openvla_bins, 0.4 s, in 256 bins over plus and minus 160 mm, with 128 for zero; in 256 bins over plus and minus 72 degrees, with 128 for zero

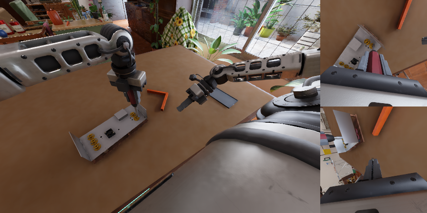R 93 9 492, -68 65 34, 53 12 84, 2. L -105 -28 421, 0 64 77, 96 21 -18, 28. Base. Head -33 50. Camera 456, 0 -64 -76

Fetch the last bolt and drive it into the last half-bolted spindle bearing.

77 152 99 168 72 127 0 128 129 129 128 128 128 0 128 128 128 128 128
